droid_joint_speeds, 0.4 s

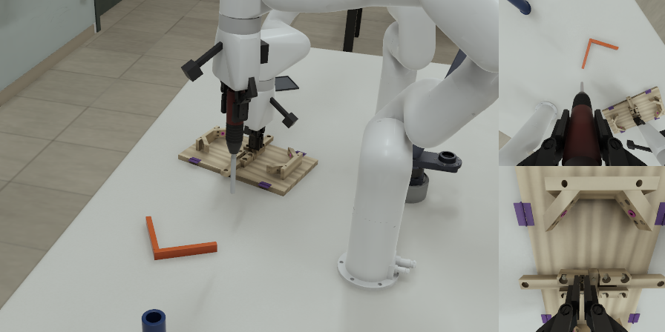R joints 23 11 19 136 -6 34 -117, 387 -40 61, 0 0 -100, 30 95 0, 5. L joints -2 -38 2 133 0 84 44, 351 333 335, 2 3 -100, 70 -71 0, 34. Camera 65 1464 896, 19 -84 -51, -97 -24 4

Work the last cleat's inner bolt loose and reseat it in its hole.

[0.00, 0.00, 0.00, -0.01, 0.00, 0.02, 0.00, 1.00, 0.00, 0.00, 0.00, 0.00, 0.00, 0.00, 0.00, 1.00]
